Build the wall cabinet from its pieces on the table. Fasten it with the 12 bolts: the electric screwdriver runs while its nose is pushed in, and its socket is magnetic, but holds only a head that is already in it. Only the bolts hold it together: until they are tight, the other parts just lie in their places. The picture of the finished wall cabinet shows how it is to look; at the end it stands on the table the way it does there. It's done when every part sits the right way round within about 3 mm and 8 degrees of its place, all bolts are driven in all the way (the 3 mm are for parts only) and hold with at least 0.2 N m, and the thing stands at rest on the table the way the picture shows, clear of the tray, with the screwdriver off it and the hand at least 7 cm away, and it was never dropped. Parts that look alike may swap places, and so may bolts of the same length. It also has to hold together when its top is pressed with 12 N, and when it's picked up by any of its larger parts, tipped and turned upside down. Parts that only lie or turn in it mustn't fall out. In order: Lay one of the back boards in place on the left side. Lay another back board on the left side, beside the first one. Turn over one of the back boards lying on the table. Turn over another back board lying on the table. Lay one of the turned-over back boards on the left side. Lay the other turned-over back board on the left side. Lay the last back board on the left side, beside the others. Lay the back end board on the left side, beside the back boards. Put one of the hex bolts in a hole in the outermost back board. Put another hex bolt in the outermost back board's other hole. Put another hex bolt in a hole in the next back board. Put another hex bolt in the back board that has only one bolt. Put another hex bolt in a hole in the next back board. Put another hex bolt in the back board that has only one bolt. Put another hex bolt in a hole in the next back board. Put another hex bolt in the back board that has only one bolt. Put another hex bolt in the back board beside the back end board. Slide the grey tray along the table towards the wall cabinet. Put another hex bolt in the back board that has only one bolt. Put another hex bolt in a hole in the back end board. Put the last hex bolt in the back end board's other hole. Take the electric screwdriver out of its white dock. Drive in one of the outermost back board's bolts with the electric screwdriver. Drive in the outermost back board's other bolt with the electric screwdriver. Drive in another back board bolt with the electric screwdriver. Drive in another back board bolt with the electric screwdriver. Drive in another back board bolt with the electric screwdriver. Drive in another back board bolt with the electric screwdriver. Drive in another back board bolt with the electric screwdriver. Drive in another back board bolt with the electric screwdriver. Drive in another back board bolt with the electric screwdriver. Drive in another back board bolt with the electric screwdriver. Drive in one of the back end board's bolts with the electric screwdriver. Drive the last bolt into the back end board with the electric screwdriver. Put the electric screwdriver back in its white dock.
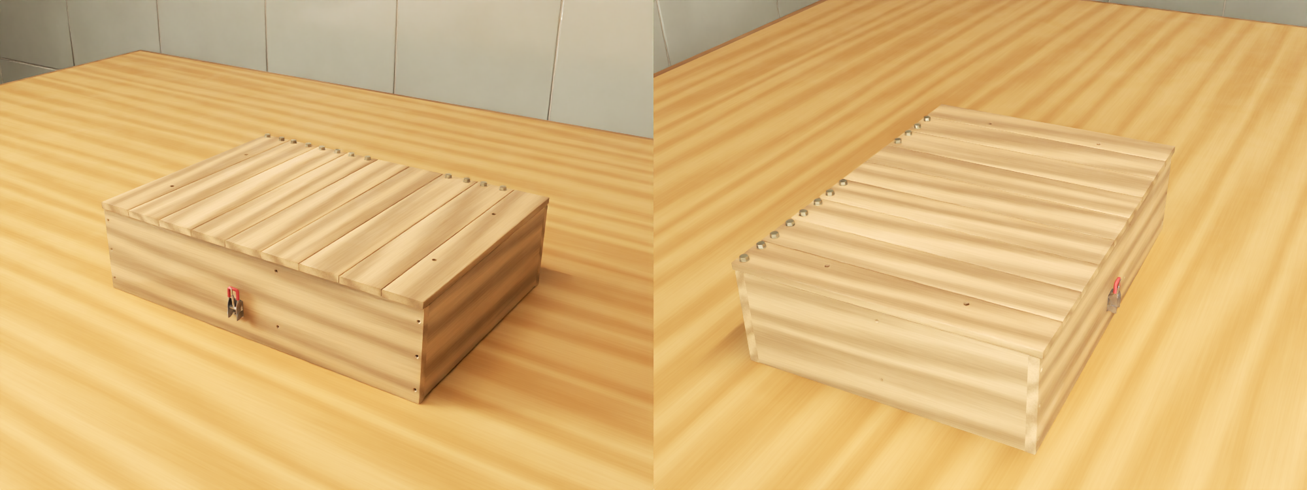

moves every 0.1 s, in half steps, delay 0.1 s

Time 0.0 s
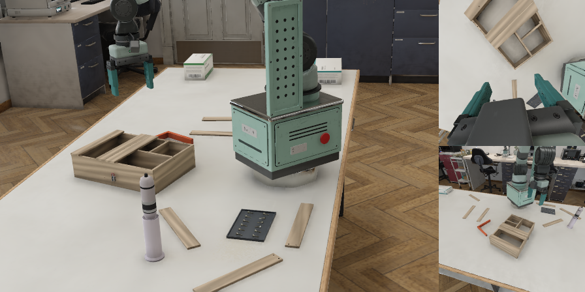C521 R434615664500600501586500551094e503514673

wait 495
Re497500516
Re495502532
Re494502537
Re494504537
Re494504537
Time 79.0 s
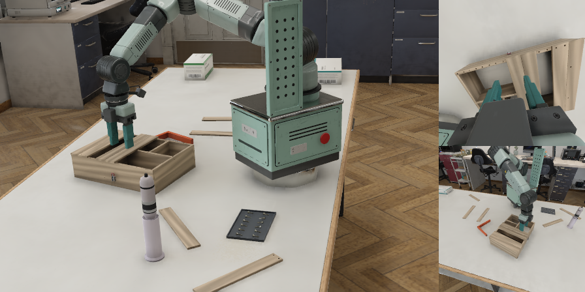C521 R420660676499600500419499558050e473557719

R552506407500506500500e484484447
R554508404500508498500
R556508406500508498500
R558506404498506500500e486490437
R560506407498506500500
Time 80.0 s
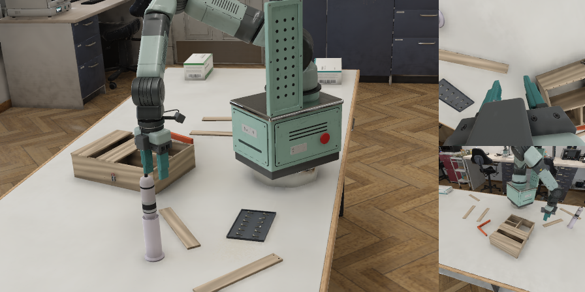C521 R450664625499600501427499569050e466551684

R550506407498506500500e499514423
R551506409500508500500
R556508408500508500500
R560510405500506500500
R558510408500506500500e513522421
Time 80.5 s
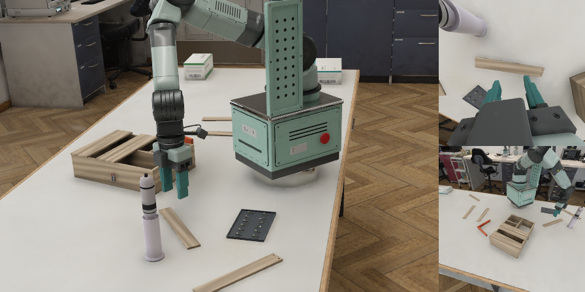C521 R463665602499600500432499573050e467554661

R565510403498506500500
R562510407498508500500
R564510407500508500500
R560508408500508500500e529530422
R558508404498506500500
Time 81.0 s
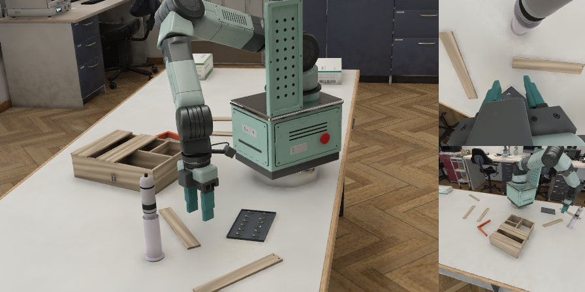C521 R479668577500600500437500577050e473560638

R557510402500506500500
R554514408500508500500
R547518414e539546435
R535522435498504500500e524552453
R526528454498504500500e515554468
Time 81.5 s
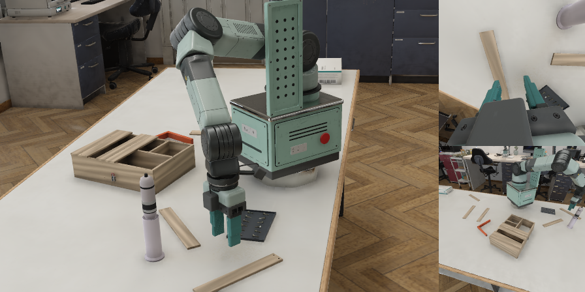C521 R494671552500600501442499582050e483570618

R514526474e505542483
R508520489
R503510496e498514498
hold
hold
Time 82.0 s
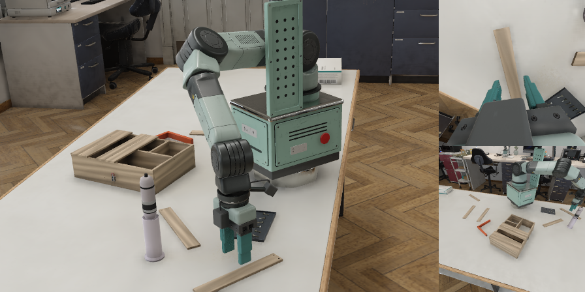C521 R499677543500600500444500583050e485580613

hold
hold
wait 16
R500506500500500500494
R502514500
R504526501e499522496
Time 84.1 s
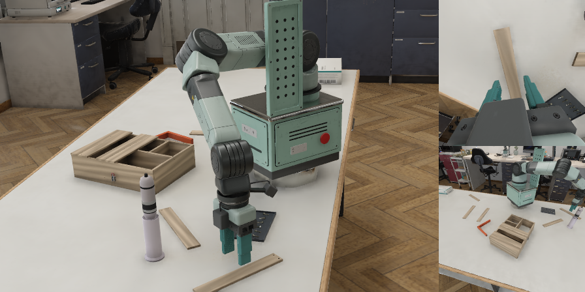C521 R499678543500600500444500583050e485580614

R506536501500500502500
R506540503e499534496
R504534501
R502526500e498528500
R500516498
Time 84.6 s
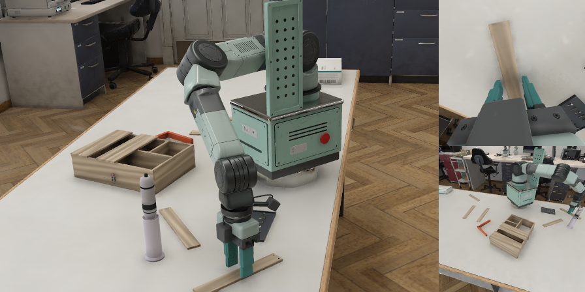C521 R500687543499600500444500583044e484587613

R500508498
hold
R500500500
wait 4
R500502502
hold
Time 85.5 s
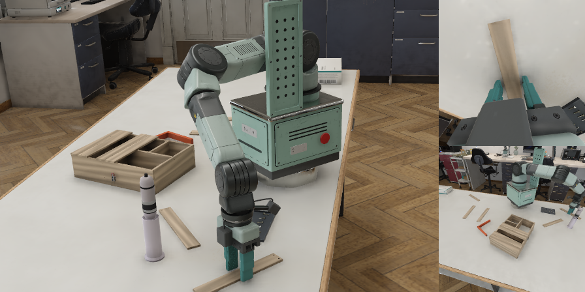C521 R500688543499600500444500583044e484589612

hold
hold
hold
hold
R500500500500500500483
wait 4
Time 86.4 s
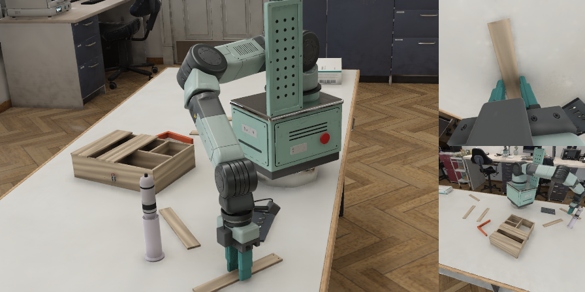C521 R500689543499600500444500583034e484589612

hold
hold
R500500500500500500504
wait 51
R500498500
R500494498
R500488498
R500480500
R500466500
R500450500
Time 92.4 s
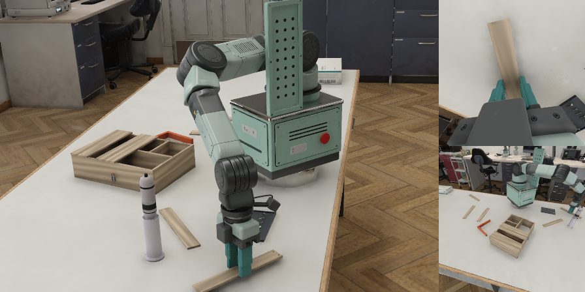C521 R500686543499600500444500583034e484588613

R500432502
R500416500e495452515
R503404496
R503396496
R502390500e503440519
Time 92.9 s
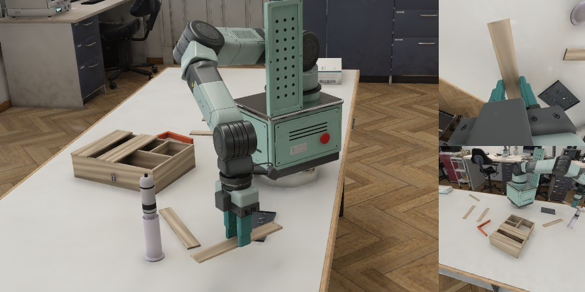C521 R500664543499600499444500583034e483576616

R499388504
R497388504
R498390500e511448518
R495402507502506500500
R486426522502512500500
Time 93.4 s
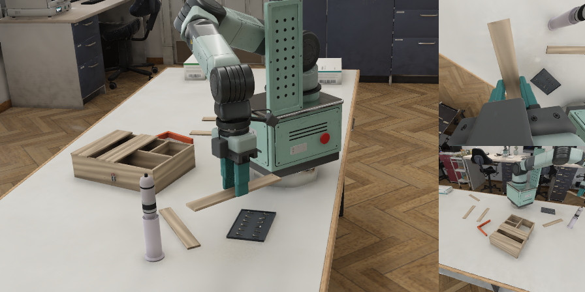C521 R500635543499600499444500583034e485560621

R475450542500520500500
R463474563500528500500e473462563
R455494578500536500500
R445504590500544500500
R444510594500546498500e474466585
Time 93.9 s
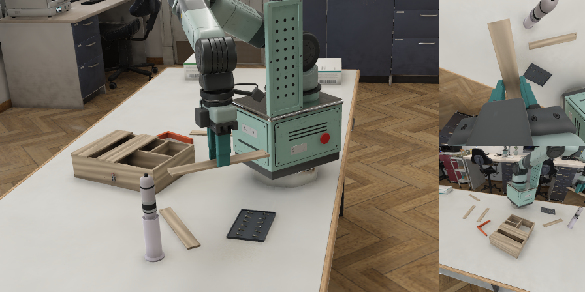C521 R492626556498600500463500593034e481548635

R443510598500546498500
R448510597500546498500e486470583
R450510595502546500500
R448514595502546500500e498474577
R446516592500546500500
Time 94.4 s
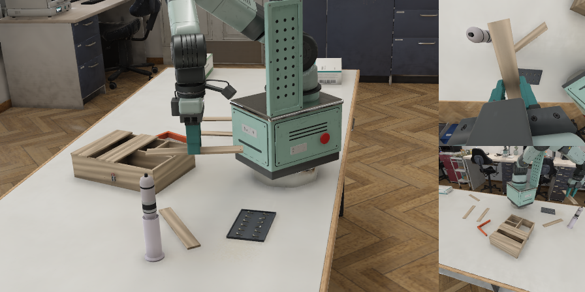C521 R478629582499600500504500600034e477539657

R445518590500546500500
R447516587500546500500e504484563
R447516587500546500500
R446516592502546500500
R448516595502546500500e509490558
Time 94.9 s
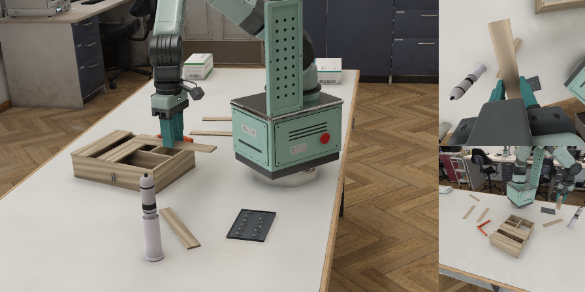C521 R464633606499600500546500589034e478534675

R448516595500546500500
R448516597500546500500
R446512594500544500500
R443512600500546500500e509500554
R444512594500546500500
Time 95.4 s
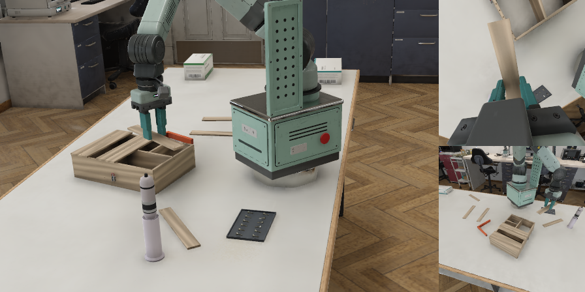C521 R450637632500600501579500562034e481531690

R444516594500546500500
R444516594502544500500e501512543
R446516594502544500500
R446516596500546500500
R447514591500546502500
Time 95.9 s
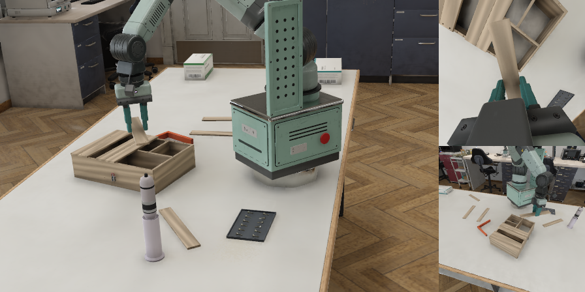C521 R435641657500600501597499524034e482534703

R446514592500546502500e496520536
R448516593500546500500
R448516597500546500500
R448518595502544500500
R448518595502544500500e487536530
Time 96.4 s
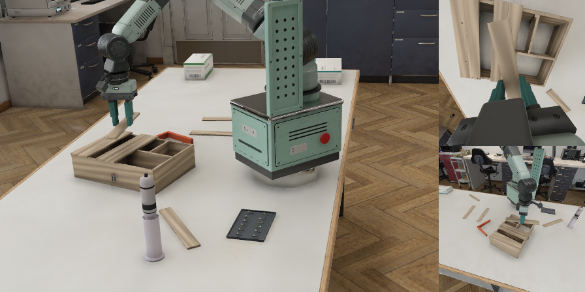C521 R419646685500600500597500477034e481540711

R454528580500540500500
R463540567500532502500
R474552544502522502500
R486562526502512500500
R494562513500506500500
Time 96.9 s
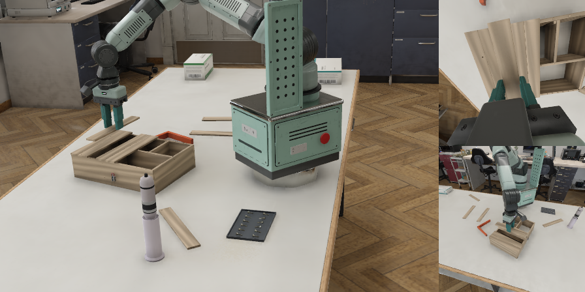C521 R410656702501600501586500450034e476550717

R497550506
R500532500e491522505
R499518496
R498508498
hold
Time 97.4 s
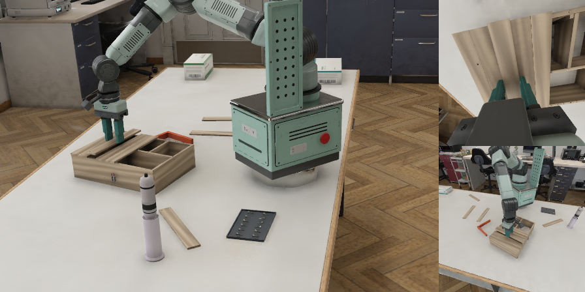C521 R409666703500600500586500448034e472558718

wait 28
R500502500
R500506502
R500508502
R500506502
R498504500
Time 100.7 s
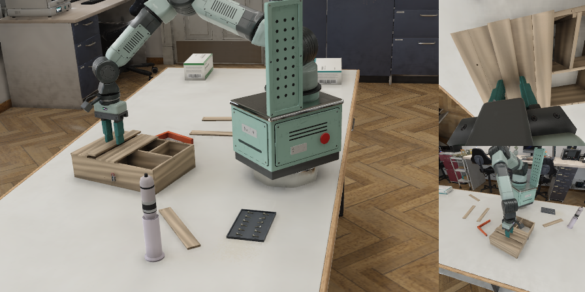C521 R409667703500600500586500449034e472559718

R498504500
R500506500
hold
R500504500
R500504500
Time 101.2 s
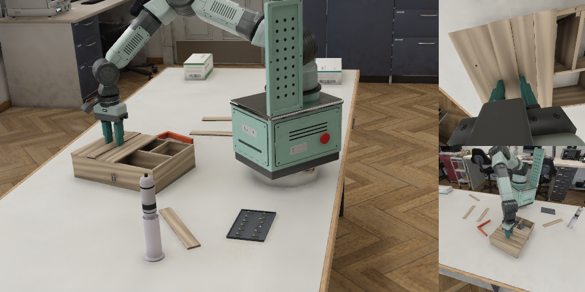C521 R409668703500600500586500449034e471560718

hold
R500500500
hold
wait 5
R500500500500500500515
R500500500500500500507
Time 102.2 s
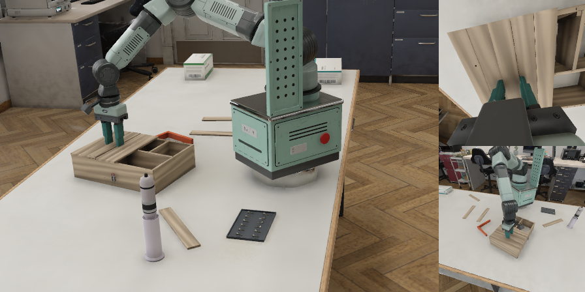C521 R409669703500600500586500449034e471560718

R498498500
hold
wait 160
R500498500
R500494500
R500490500
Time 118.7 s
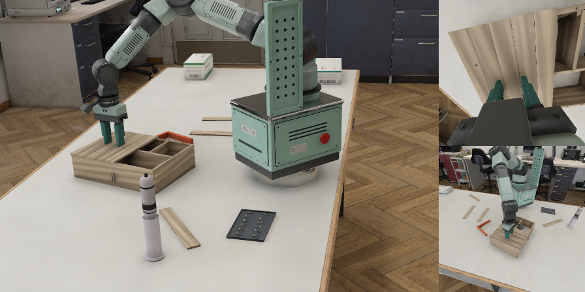C521 R408668703500600500586500449041e471560718

R502484500
R506474501500502500500
R515468507498504502513
R530468513493510505500
R547474522491518507500
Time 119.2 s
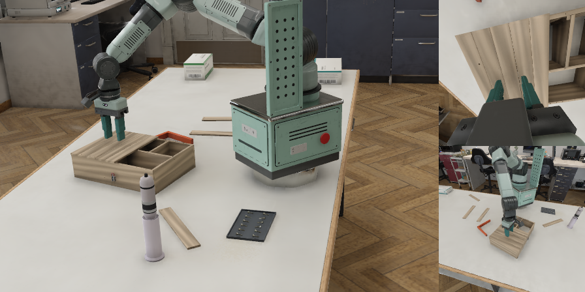C521 R410663704500600500585500447041e474555719

R565484533488524510500
R578494541484528512500e570456554
R590502547484530514500
R595506548483532515500
R601510553485534516500
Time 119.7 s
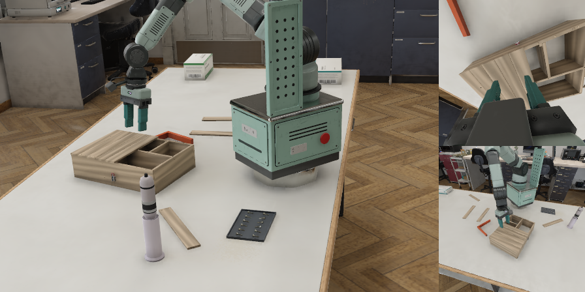C521 R428660713489599489572501430054e490543729

R600510557485532516500
R593510552487530516500
R591510549489530518500
R589510549491532519500
R587510553491532521500
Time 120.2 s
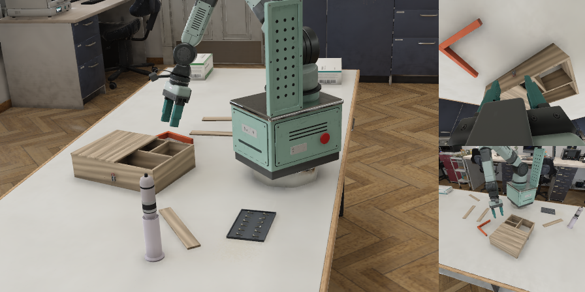C521 R453662726469594483548500412054e512536741

R589510553491530519500
R592510554493530519500e614520545
R591510551495530519500
R596514554496534522500
R593514552498534522500
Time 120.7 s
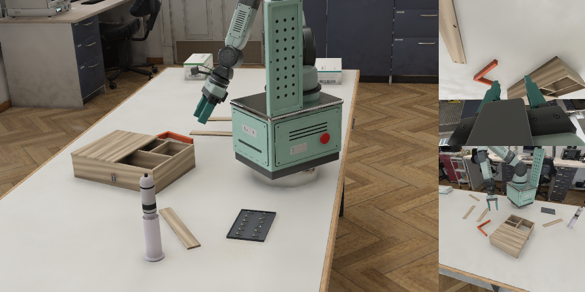C521 R475664739450586488524500403054e542541754

R597514550498534522500e650548511
R595512548498530522500e653552495
R592514546501530520500
R588516545503528521500
R574520541503524517500
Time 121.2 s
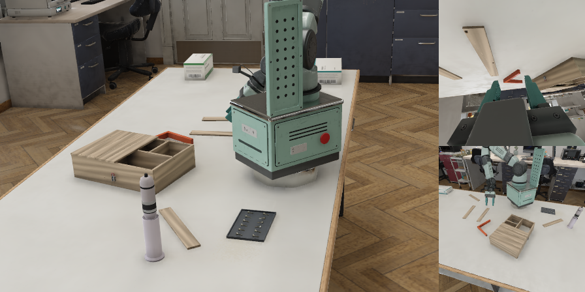C521 R502668753431572506491500400054e580553754

R558530532502520512500
R539538521501514508500
R519538509
R507532505500502502500
R502522500
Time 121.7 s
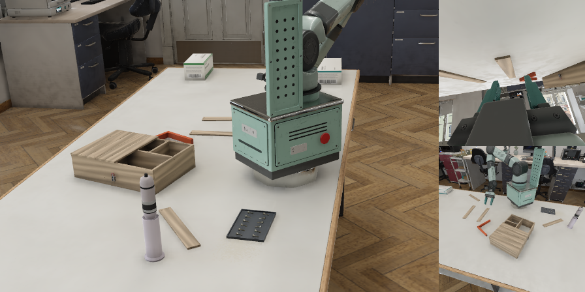C521 R515676760426564518476500403054e602568748

R502512500
hold
hold
hold
hold
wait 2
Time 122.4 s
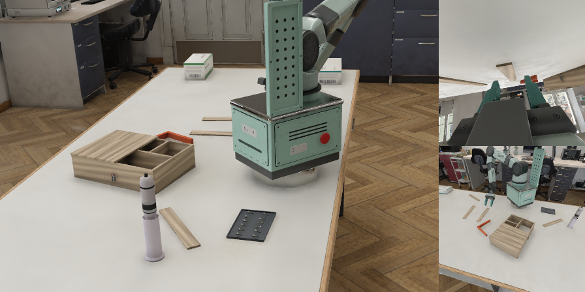C521 R516679760425564518476500403054e602572749

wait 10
R500502500500500500490
R500506502
R499512504
R501522508
R502530511e496526512
R502528511
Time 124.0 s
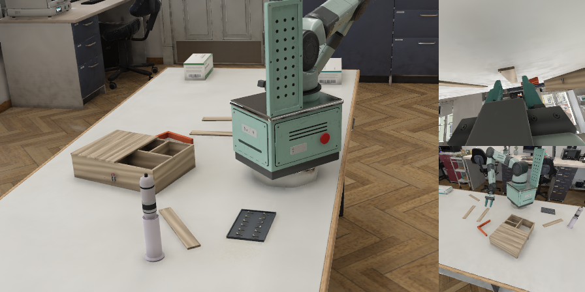C521 R516682762425564518476500403044e603574750

R501524506
R502516502
R500510502
hold
R500502500
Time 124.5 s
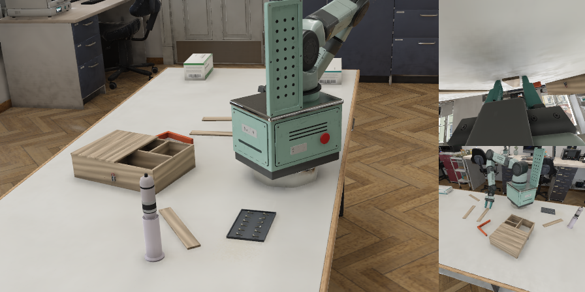C521 R516687763425564518476500403044e602579751

hold
hold
hold
R500502500500500500486
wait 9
R500500502500500498500
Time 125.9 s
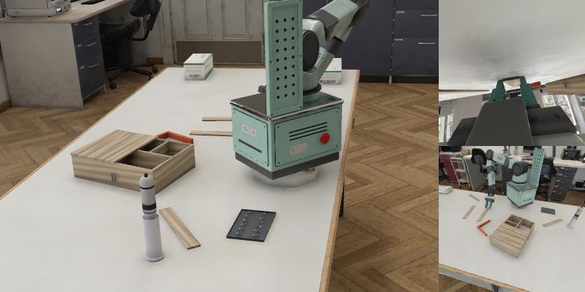C521 R516687763425564519476500403034e602580751

R498490502499500494500
R496476501498502489500
R496452499495502481500
R496432499492500472500
R498418500488498460500
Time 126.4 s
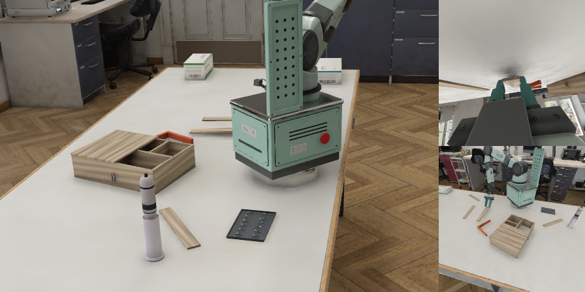C521 R516680763433572517475500403034e595569754

R500410500486498451500
R498406502487500445500
R494408501485500441500
R491414503483500441500
R493414503483500441500
